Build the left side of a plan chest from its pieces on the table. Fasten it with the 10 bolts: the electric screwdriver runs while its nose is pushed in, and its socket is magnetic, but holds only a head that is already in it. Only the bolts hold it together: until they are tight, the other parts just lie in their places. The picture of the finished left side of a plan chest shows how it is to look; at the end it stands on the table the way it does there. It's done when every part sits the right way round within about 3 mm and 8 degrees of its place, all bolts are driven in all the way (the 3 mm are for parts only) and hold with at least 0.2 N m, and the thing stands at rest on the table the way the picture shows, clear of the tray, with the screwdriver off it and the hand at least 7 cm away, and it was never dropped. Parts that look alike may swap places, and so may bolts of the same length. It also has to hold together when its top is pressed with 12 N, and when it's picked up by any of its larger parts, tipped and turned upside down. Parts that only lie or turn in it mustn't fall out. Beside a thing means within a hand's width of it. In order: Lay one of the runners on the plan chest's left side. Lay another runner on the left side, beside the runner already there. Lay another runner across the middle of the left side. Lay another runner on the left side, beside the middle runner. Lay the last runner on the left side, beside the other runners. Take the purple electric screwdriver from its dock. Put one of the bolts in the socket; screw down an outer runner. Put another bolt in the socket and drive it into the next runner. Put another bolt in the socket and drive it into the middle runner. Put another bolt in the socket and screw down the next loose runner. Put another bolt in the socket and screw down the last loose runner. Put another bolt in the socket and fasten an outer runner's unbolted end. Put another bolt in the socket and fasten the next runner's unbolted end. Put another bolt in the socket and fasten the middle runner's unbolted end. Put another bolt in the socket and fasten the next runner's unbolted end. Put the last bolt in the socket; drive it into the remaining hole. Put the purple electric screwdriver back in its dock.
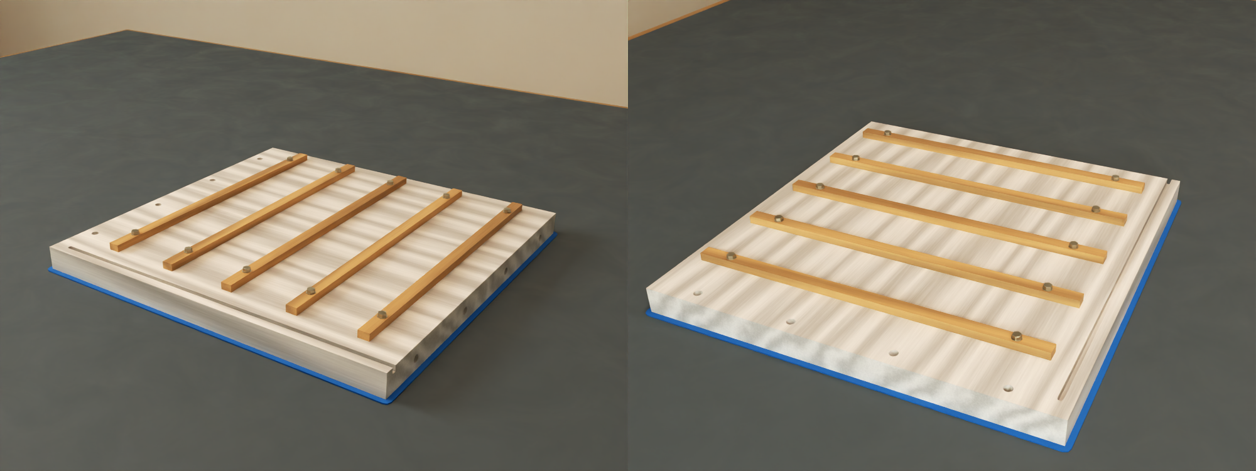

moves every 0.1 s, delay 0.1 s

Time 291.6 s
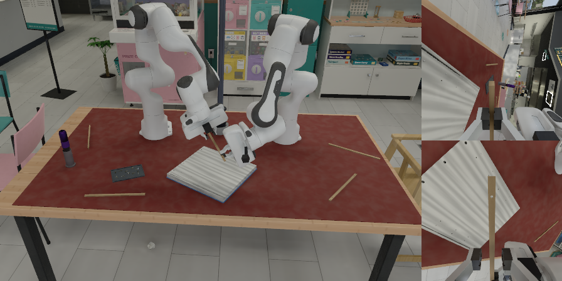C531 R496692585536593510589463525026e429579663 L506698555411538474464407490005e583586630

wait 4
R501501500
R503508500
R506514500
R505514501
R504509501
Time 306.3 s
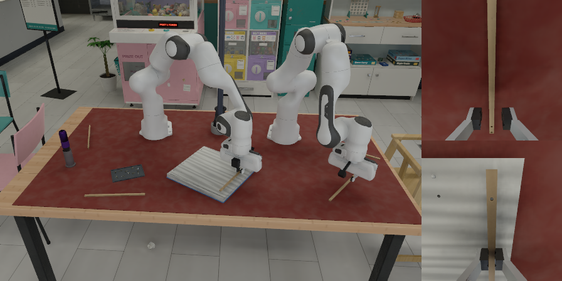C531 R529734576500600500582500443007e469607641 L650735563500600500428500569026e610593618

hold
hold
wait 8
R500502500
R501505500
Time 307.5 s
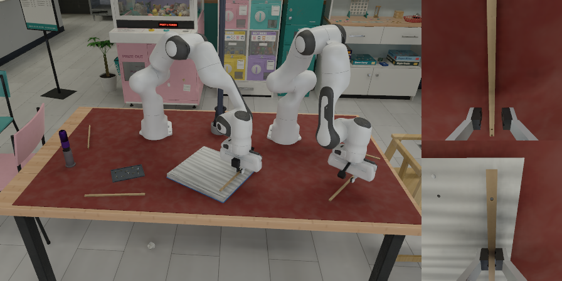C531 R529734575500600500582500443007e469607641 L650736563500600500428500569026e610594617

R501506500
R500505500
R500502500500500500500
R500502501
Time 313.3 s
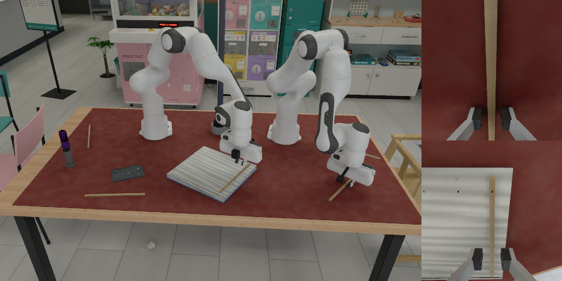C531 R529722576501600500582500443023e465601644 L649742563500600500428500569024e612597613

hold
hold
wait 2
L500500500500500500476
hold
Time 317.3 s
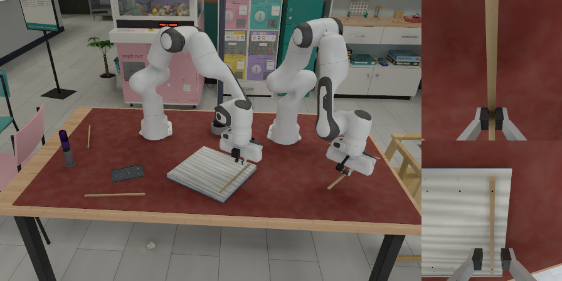C531 R529721576500600500582500443023e464600645 L644726563494600497429498570008e609588625

L450481497493504517500
L444486497492505518500
L443487498492505519500
L442487499491505520500
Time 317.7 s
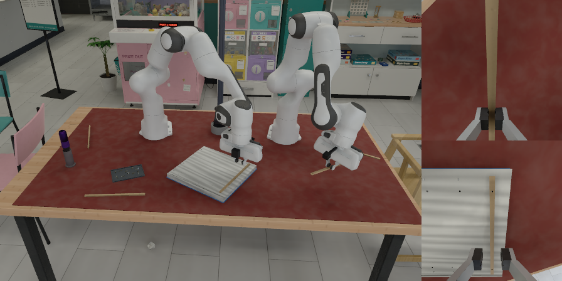C531 R529721576500600500582500443023e464600645 L622718562470595488435490575008e606583636

L442487500491504520500
L442487501491504519500
R499499500501501500500 L443486501490504519500
R496494500502502497500 L443485501490504519500
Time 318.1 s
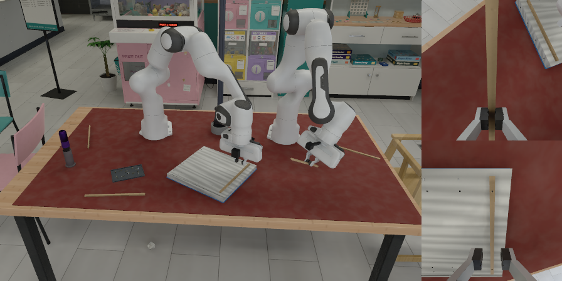C531 R529721576500600500582500443023e464600645 L598712562446581478443484581008e601581641

R491487499503504493500 L443485502490504519500
R484478497505506488500 L444485503490503519500
R479471496508509483505 L444485504489503519500
R474464495511511479500 L444485503489503519500
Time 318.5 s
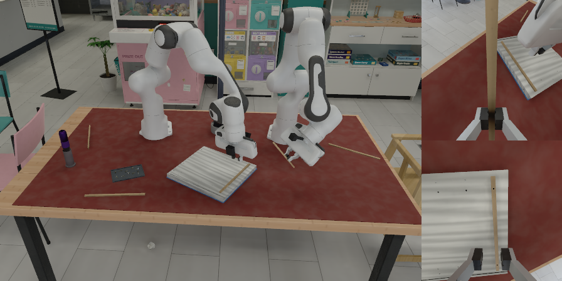C531 R524714575513599505577493437023e458596644 L574706563425560470452482586008e598580644

R472460495513512477500 L444486504489502518500
R471456494515512477500 L445487506489502518500
R471455495517511477497 L445486507489502518500
R470454495518511477500 L445486507489501518500
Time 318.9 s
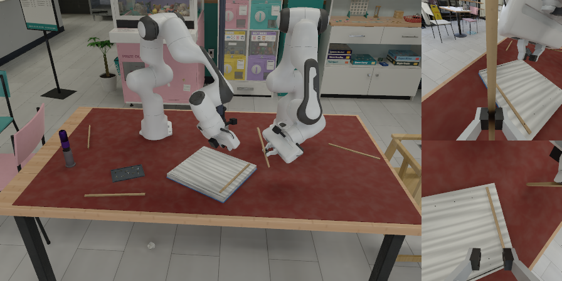C531 R512697573546587517561483422028e441587647 L550700564412534466459486590008e595580643

R469455495519510478500 L445486508488501518500
R469456495519509478500 L446487509488501518500
R471457495520507478500 L447486509489500519500
R475460496519506480500 L447485509489500519500
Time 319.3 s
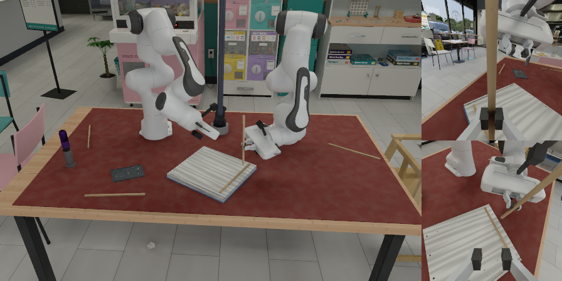C531 R499679571574561528543488410025e430582651 L527694568407505464463492593008e592582636

R482467498517504483500 L448485509489500518500
R493478501512502487500 L451487509489499516500e483517472
R503489503508501492500 L457489509491499515500
R512498506505500496500 L467492507493499512500
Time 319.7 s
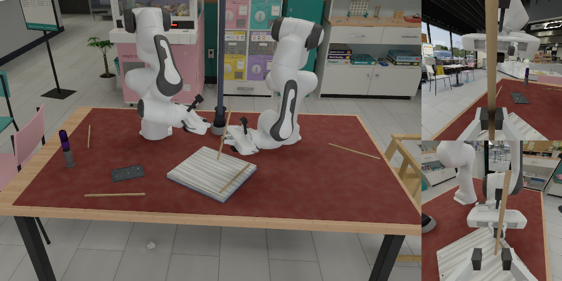C531 R493667570587537533536498407025e425582651 L506688571410476465464498593008e586588625

R514504507 L478495504496500508500
R512505506 L489498502498500504500
R507502503
hold
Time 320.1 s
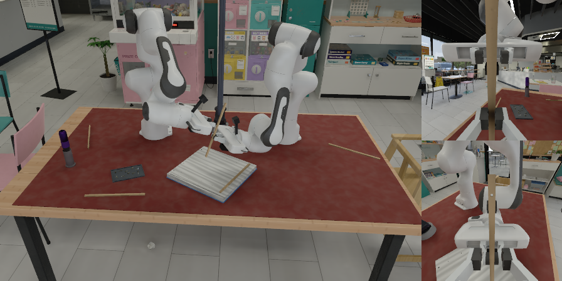C531 R498668573587535534536501407025e426582651 L498685573413465466464500593008e582593619

hold
R500500500
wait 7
R501501501
R507503503
R514506505
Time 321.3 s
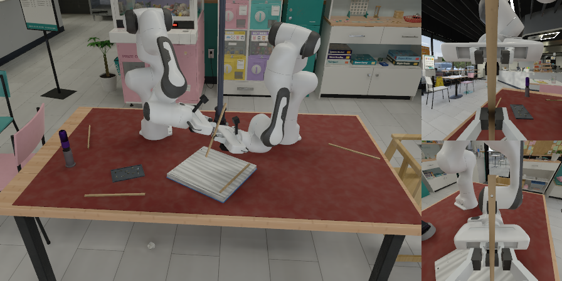C531 R498668573587535534536501407025e426582651 L498686573413465466464500593008e582593618

R513505505
R508503503
R504501501
R503502501
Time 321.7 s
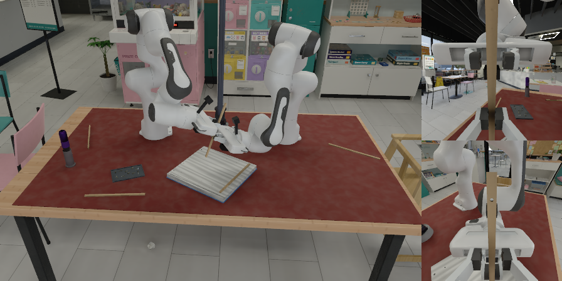C531 R503670575587535534536501407025e428582650 L498686573413465466464500593008e582593618

R501501500
hold
hold
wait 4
R499500500500500500474
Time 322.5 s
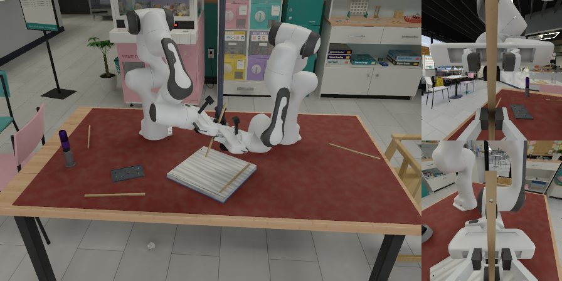C531 R504670575587535534536501407025e428582650 L498686573413465466464500593008e582593618

hold
hold
hold
hold
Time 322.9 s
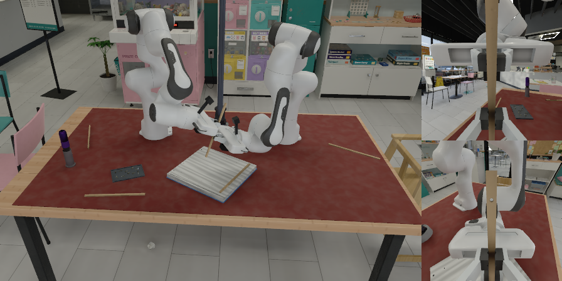C531 R503670575587535534536501407007e428582650 L498686573413465466464500593008e582593618

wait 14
L500500500500500500518
hold
hold
hold
hold
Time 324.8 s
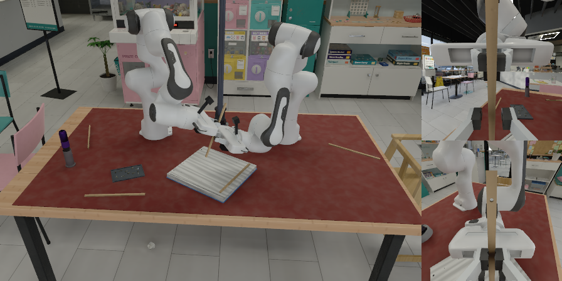C531 R503670575587535534536501407007e428582650 L498686573413465466464500593026e582593618

L504501502
L510504504
R502504501498499502500 L520507507
R503510502496499504500 L528508509501500499500
R505519503491498509500 L537505507503501498500
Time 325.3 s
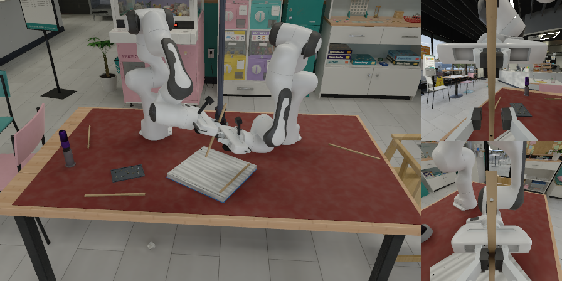C531 R504671575587536534537500407007e428582650 L502687574413466466463500593026e584593618

R507528504486496514500 L543499503506502498500
R510538506482494519500 L545490496510503497500
R511545506480492522500 L544482490514504495500
R512547507479491524500 L544477485516503494500
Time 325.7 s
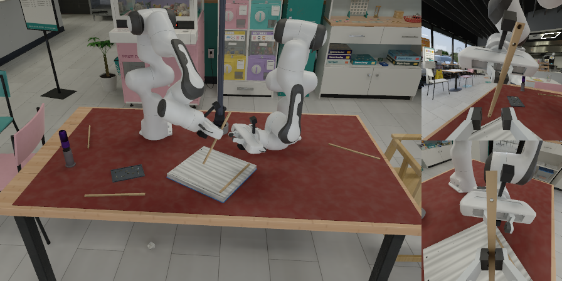C531 R506682577576557531543491410007e431583650 L519687576411472465465492593026e590588625

R513548507479490526500e526507498 L545476483517503493500
R514547507480488526500 L546476484517502493500
R513546507481487526500 L547477485518501492500
R512544507482487525500 L548480488519501492500
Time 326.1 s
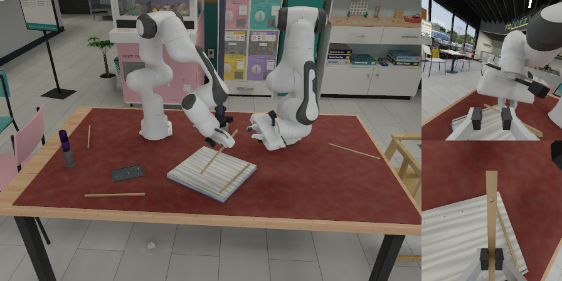C531 R512703580546586520562485423007e441586648 L539677569407489464468471590026e594579648

R512543509484487525500 L550483490519500492500
R510541508487489521500 L553488492519499492500
R508539506491491516500 L555491495519498492500
R504533503494494511500 L556494498520497491500
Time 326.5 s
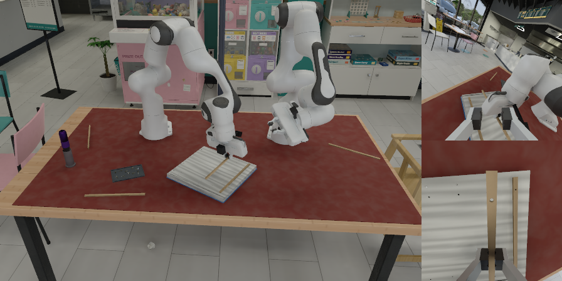C531 R516721583510599505578495438007e455593646 L560671566407510464464450579026e596577664

R502526501497497506500 L556495500520496491500
R501517500 L555496503520496491500
R500511501 L554498507520495491500
R500505500 L554500511520494491500
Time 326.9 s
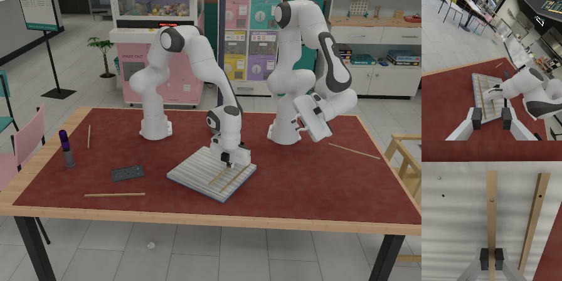C531 R517732584499600501582501443007e464600645 L584669566412531465454434559026e596577671

L554501514520493491500
L554502515520492490500
L553503517520491490500
L552502520520490490500
